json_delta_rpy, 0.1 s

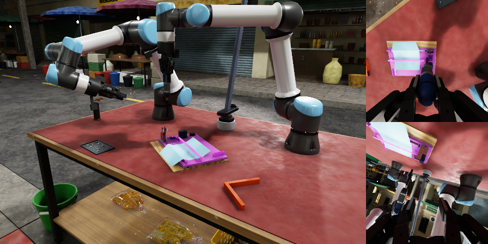R 530 -270 245, -81 43 -40, -32 -89 -31, 48. L 401 -107 326, 0 0 -100, -50 -87 0, 29. Camera 1262 600 482, -77 -55 -31, -58 81 0

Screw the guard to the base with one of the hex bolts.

{"right": {"position": {"x": 6.4, "y": -6.9, "z": -13.1}, "rotation": {"roll": 0.2, "pitch": -7.2, "yaw": 2.2}, "grip": 0.10}, "left": {"position": {"x": 0.0, "y": -0.2, "z": 0.5}, "grip": 0.00}}
